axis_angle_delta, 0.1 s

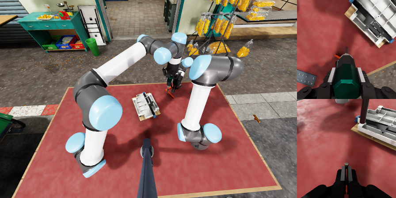R 503 -285 103, -70 41 -58, 54 84 -6, 2. L 439 -200 326, -1 -1 -100, 50 87 -1, 33. Camera -89 -5 852, 56 -4 -83, -6 -100 0

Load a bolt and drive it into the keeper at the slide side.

right position: -0.7 3.6 0.2; rotation: 0.72 0.68 0.17 9.3; gripper: 0.0
left position: 0.0 0.0 0.1; gripper: 0.0
